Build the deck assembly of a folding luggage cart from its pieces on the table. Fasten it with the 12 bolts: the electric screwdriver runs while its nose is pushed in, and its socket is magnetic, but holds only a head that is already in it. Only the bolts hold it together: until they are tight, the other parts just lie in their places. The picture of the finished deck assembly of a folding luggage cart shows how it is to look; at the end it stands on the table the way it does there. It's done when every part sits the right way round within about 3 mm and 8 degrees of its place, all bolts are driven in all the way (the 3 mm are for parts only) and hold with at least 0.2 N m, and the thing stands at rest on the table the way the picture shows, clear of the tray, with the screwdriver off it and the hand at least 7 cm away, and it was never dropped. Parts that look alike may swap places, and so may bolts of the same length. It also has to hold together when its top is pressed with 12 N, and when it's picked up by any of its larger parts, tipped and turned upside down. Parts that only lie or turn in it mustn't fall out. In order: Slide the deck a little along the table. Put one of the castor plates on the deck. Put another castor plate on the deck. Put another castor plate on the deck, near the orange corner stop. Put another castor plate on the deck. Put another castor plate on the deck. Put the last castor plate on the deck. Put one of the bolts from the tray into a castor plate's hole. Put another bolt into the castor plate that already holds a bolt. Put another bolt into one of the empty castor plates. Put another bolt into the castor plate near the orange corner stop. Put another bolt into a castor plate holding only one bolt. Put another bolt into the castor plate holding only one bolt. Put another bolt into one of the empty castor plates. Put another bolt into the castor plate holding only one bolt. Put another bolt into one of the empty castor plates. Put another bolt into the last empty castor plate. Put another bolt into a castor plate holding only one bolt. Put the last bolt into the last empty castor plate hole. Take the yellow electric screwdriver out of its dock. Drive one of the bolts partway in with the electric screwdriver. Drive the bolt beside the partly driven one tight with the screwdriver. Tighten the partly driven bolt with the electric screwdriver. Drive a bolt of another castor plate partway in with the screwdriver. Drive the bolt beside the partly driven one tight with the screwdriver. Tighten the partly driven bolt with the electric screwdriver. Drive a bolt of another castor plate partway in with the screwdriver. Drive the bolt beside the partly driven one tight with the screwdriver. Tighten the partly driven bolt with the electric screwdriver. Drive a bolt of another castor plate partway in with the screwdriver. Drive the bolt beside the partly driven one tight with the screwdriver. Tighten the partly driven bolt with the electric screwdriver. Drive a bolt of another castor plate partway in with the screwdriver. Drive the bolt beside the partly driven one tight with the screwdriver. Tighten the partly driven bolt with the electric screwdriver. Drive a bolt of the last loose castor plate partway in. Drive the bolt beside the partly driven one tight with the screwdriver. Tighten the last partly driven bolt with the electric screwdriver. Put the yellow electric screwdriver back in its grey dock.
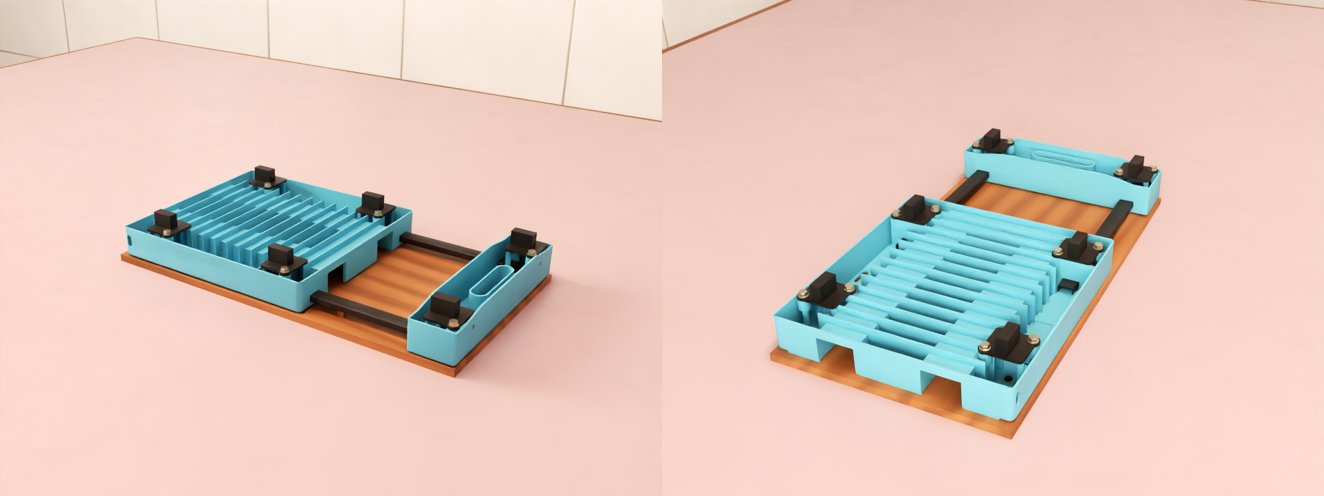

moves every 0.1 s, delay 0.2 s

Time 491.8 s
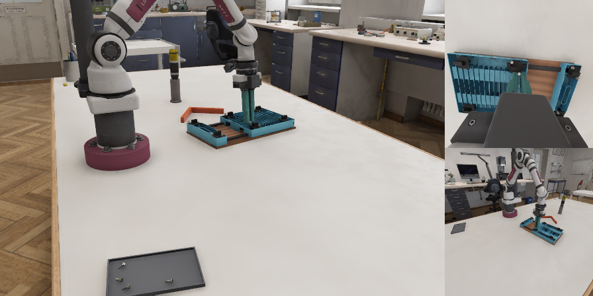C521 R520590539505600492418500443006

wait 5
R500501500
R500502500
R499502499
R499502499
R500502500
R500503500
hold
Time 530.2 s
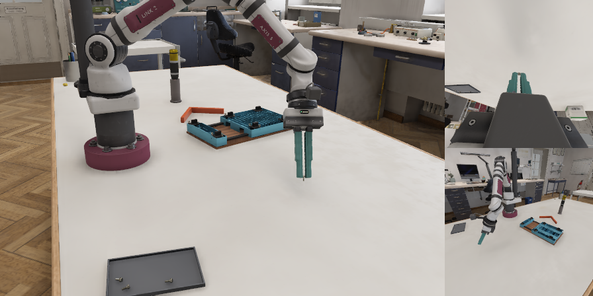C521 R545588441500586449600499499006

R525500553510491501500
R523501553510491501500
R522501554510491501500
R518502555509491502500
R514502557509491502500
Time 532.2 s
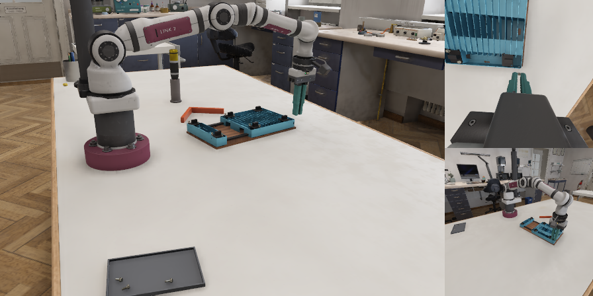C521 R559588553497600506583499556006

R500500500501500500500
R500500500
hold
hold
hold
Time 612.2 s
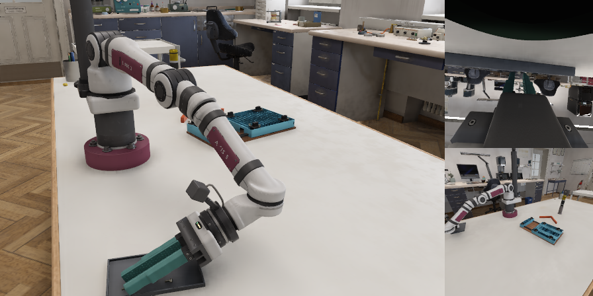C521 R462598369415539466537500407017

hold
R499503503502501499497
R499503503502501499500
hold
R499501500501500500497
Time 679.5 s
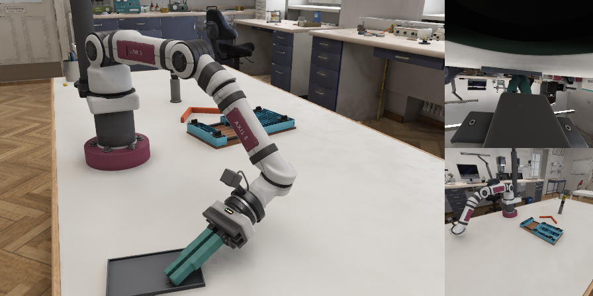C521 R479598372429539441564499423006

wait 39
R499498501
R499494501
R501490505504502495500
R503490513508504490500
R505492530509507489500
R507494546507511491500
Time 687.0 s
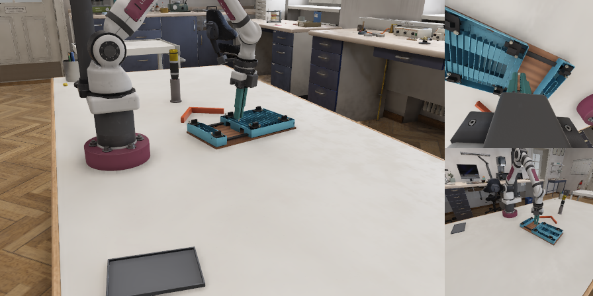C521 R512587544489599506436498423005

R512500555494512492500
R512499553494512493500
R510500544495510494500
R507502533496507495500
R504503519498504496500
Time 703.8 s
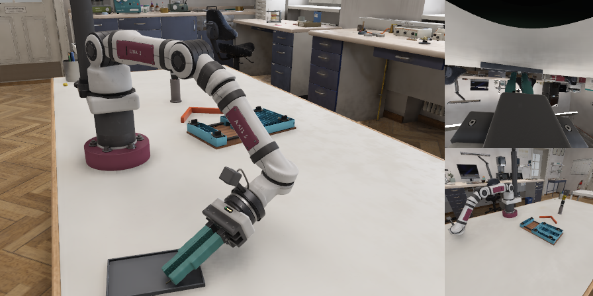C521 R478597372428540443561499421011

R500503500
hold
R500500500
hold
hold
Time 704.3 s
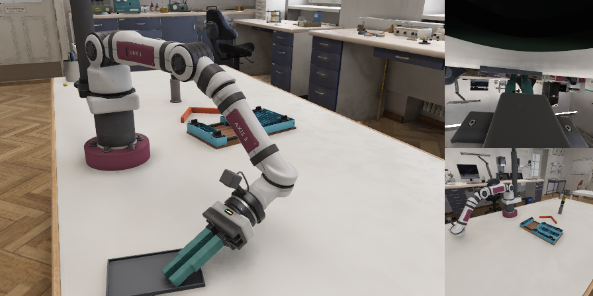C521 R478598372428540443562499421011

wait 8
R500500500500500500497
hold
R500500500500500500497
hold
R500500500500500500497
hold
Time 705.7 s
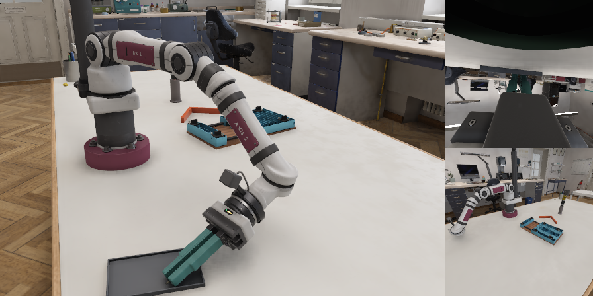C521 R478598372428540443562499421007

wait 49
R500499500
R500496500
R500492502502500499500
R501490508506501494500
R504491519508504489500
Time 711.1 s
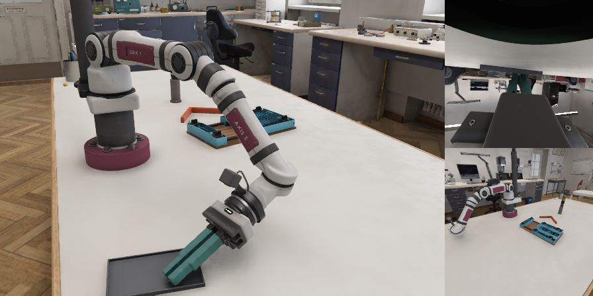C521 R478598372428540443562499421006

R506494536507509489500
R508496550506512492500
R509496556505514493500
R509496558504514493500
R509497558504514493500
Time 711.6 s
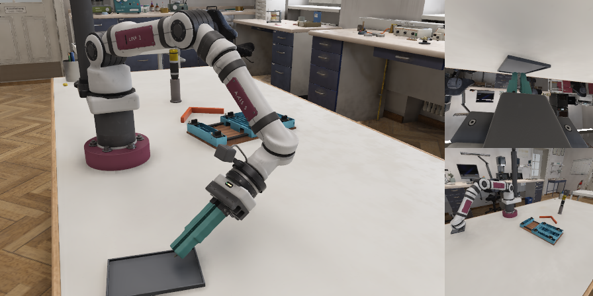C521 R481594386430555455554499416006

R509497559505515493500
R510497559504515492500
R510496559504515492500
R509496559503515492500
R510496558503514492500
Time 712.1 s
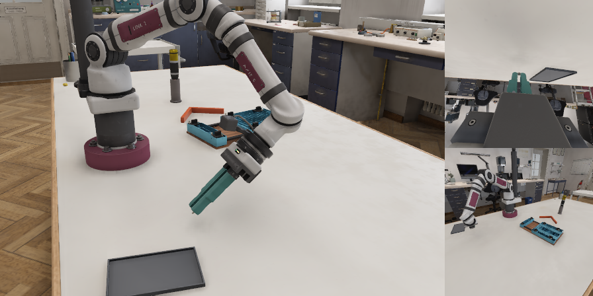C521 R486592416430567475532498405006

R510496557503514492500
R511496557502515492500
R511496557502515492500
R511497558502514492500
R511498557501514492500
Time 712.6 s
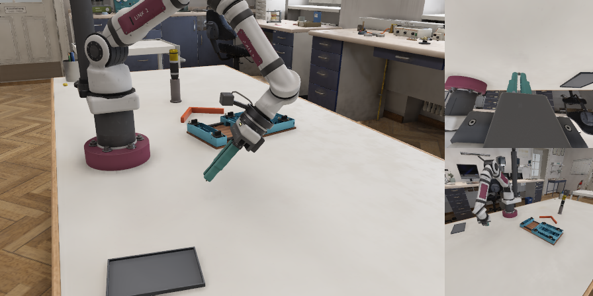C521 R491590446437577493508498400006

R512498557501514491500
R512498558501514491500
R512498557500513491500
R512499557500513491500
R512499557499514491500
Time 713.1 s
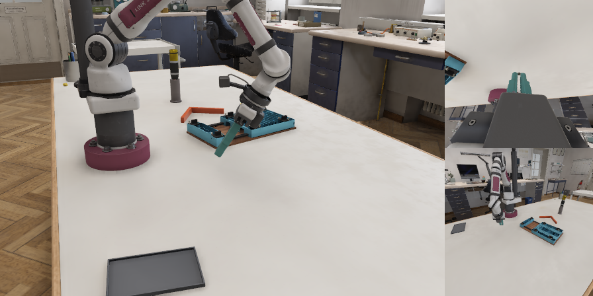C521 R497588475449586506485498401006

R512499556499513491500
R512499556499513491500
R513499555498513490500
R513499555498513490500
R512500555497513491500
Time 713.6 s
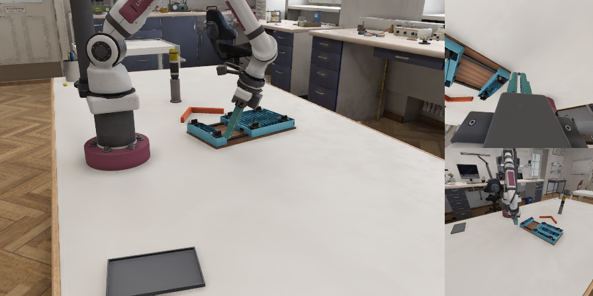C521 R503588504465593512463498407006

R513500555497513491500
R513500555497512491500
R513499555497512492500
R512499555496512492500
R512499555495512492500
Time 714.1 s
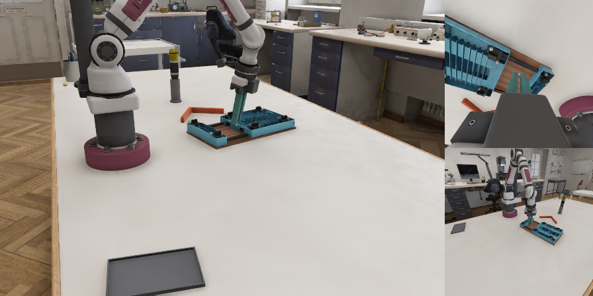C521 R510588532483598510443498418006

R512500554495512492500
R512500554495512492500
R512499554495512493500
R511500551495512493500
R509502541495509494500
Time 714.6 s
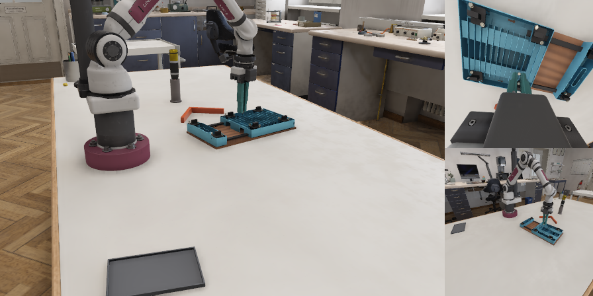C521 R516588560497600500427498432006

R507503528497506495500
R504502515499503497500
hold
hold
hold
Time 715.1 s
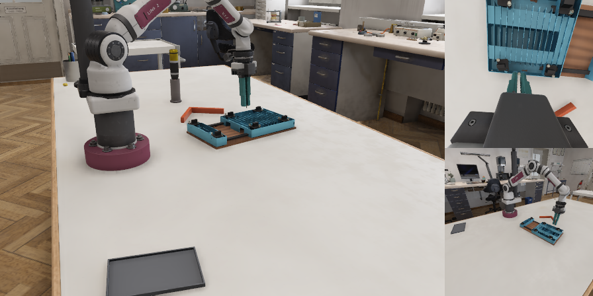C521 R520588578505600492418499443006

hold
hold
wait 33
R499498496501499501500
R497493488502497502500
R495491476504495503500
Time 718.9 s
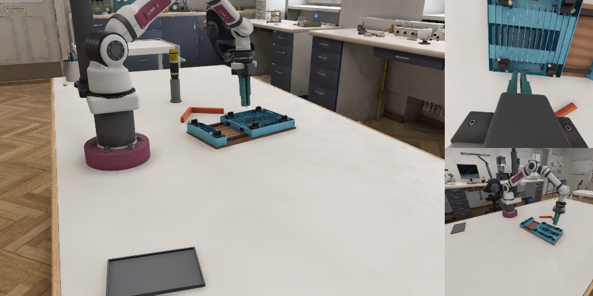C521 R520588578505600492418500443006

R492495462506492505500
R489499452506489506500
R488500448506488507500
R488500447506488508500
R489500446506488508500
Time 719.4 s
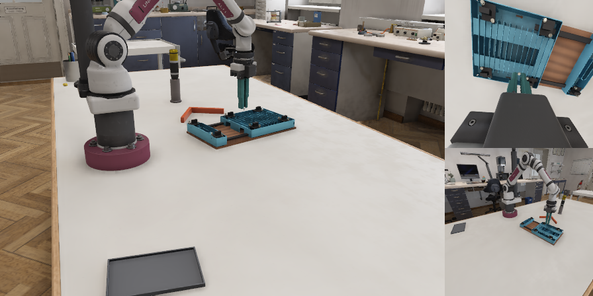C521 R516586561498600502427501432006

R489500446505488508500
R488501446504488508500
R488501446504488509500
R488500446504488509500
R488500445503488509500
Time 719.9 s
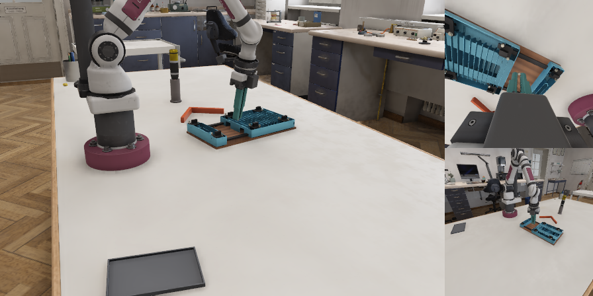C521 R510586533484598512443501418006

R488500445503488509500
R488500445502488509500
R488501446502487509500
R487501445501487509500
R487501444501487509500
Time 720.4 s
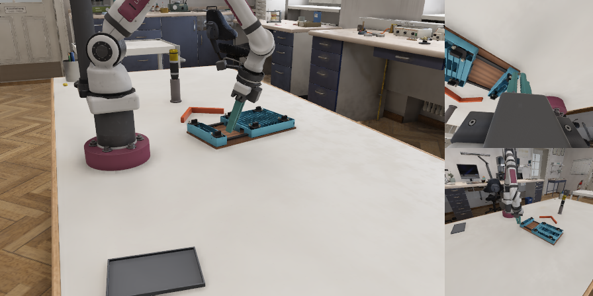C521 R504586505467593515461501408006

R488501444501487510500
R488502444500487510500
R488503444499487509500
R488503443499487509500
R489503442499486509500
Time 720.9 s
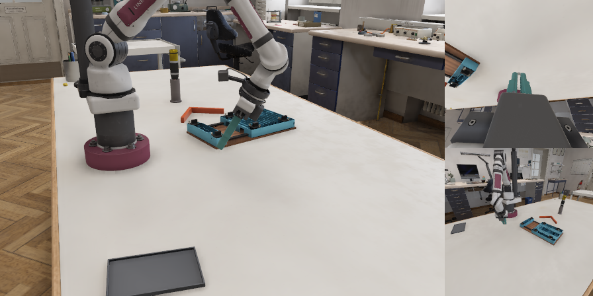C521 R497586476450586510483501402006

R489504442499486509500
R489505442498486508500
R489506443498486508500
R490506443498486508500
R490505442497486508500
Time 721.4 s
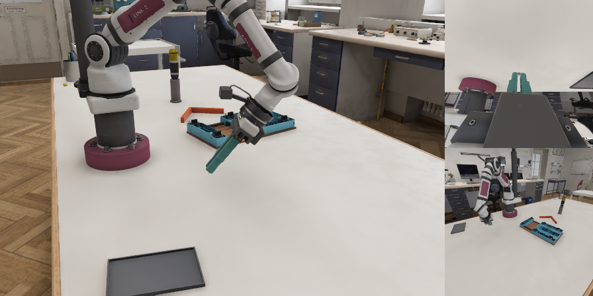C521 R491588446437578497506501400006

R490505442496486508500
R491505442496486508500
R491505442496486508500
R491506442496485508500
R491506442496485508500
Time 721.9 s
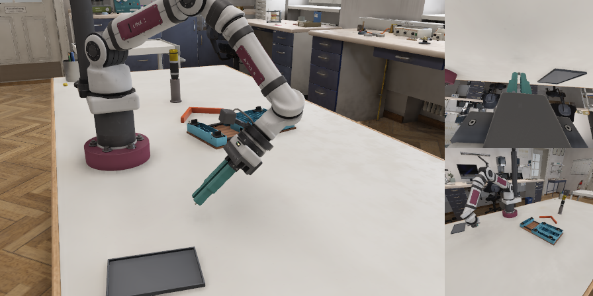C521 R486591417429568479529500404006

R491505443495485507500
R492505442495486507500
R493505442495486507500
R493505447494487507500
R494506459493489508500
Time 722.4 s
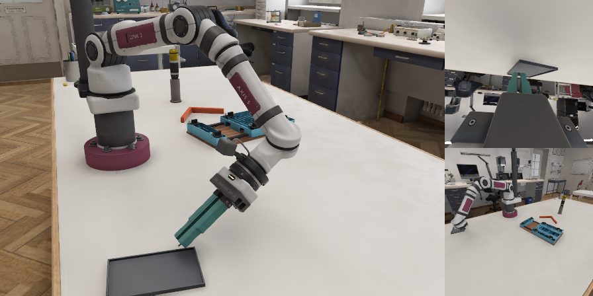C521 R481594387428556459551501414006

R497508473492492508500
R499508486493495507500
R500506495495498506500
R501503499497499503500
hold
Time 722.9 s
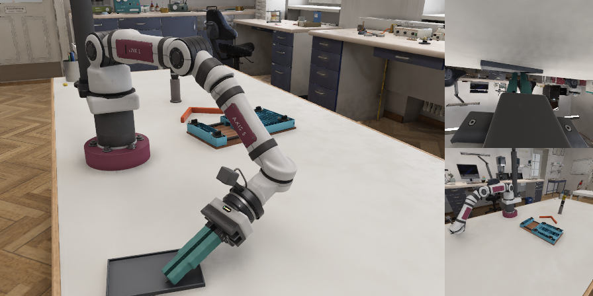C521 R478598372428542444561500421006

hold
hold
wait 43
R500501500500500500505
hold
hold
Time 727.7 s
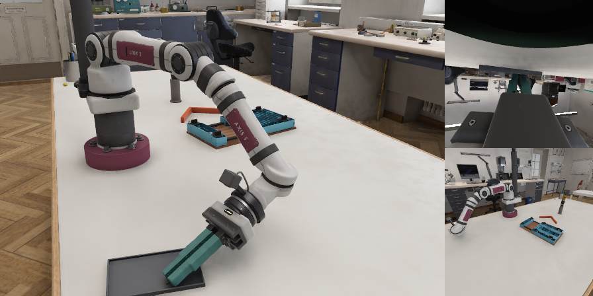C521 R478598372428540443562500421006

hold
R500500500
R500497500
R500492500
R502488505504499495500
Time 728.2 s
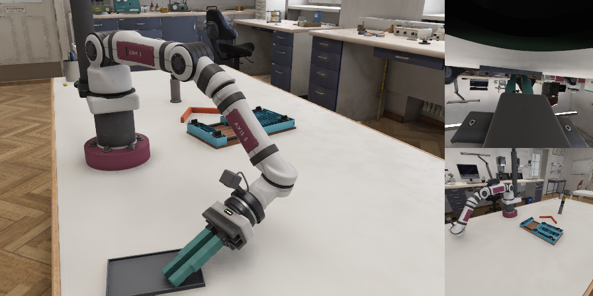C521 R478598372428540443562500421011

R504486514508497490505
R508488529509493490500
R512492545507490493500
R513495554506488494500
R513495556506488495500
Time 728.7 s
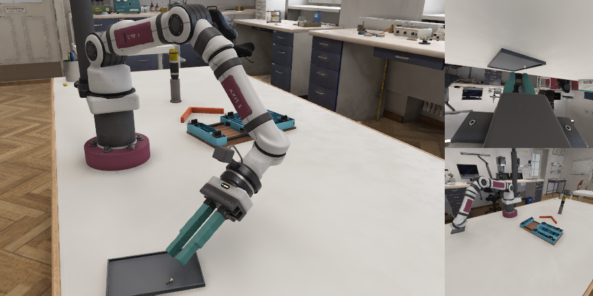C521 R481592380438553442568499427016

R513495556507488496500
R513496555507488496503
R513496555507488496500
R514496556507488496505
R514495556507488497500
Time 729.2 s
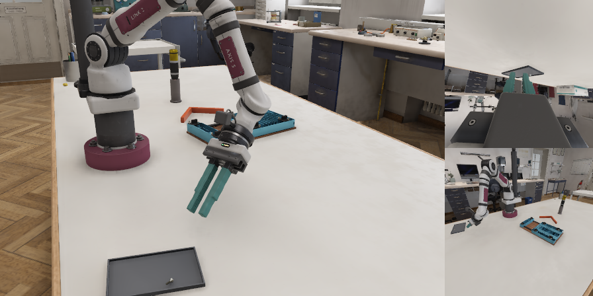C521 R487590406455562436582499442016

R514494556508488497500
R514495556508488498500
R513495556508488498504
R513496556508487498500
R514496557508487498500
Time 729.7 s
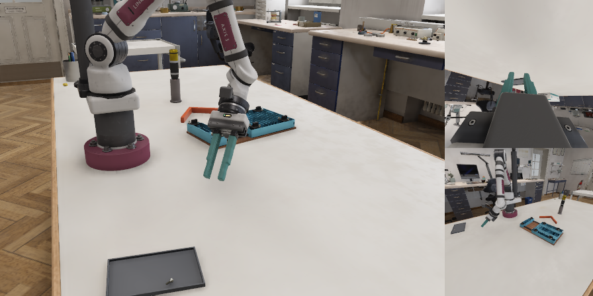C521 R495587436475571435593499463021

R514497557509487499500
R514497556509488499500
R514498557509487499500
R514499559510487500505
R514500558510487500500
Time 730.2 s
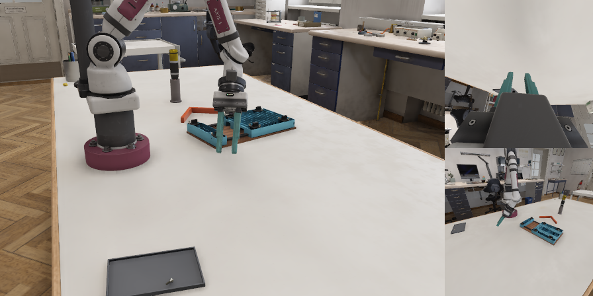C521 R503584468494581441599499488025

R513500558510487500503
R513500559510487501500
R513500560510487502500
R513501560510487502500
R514501559510487502500
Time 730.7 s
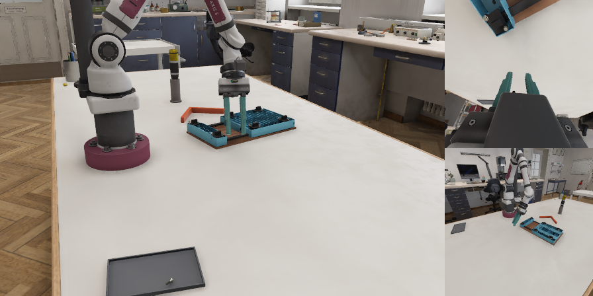C521 R510584498506589454599500511028

R513501559510487502500
R512501559510486502500
R513500560510486503500
R513500560510487504500
R512500560510487504500
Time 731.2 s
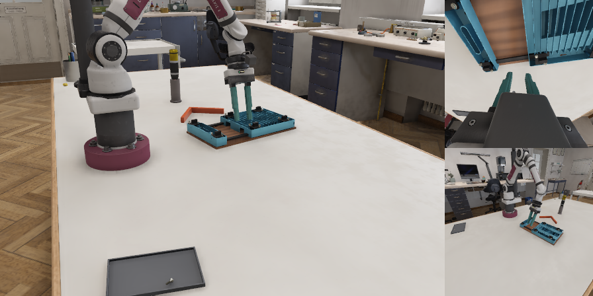C521 R516584528511595470594500534028

R511500559510487504500
R511501560510486504500
R511501560509486505500
R511501559509486505500
R510501558509487505500
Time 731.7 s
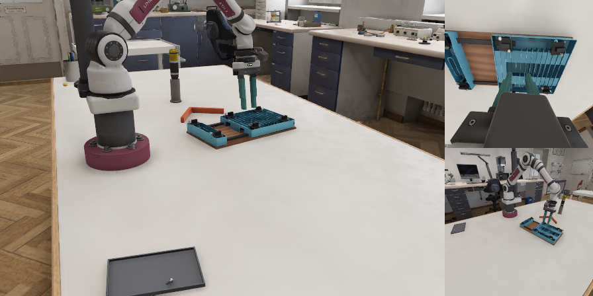C521 R522584559508599487583500555028

R508501549507489504500
R507502536505492503500
R504502521504495502500
R502502509
hold
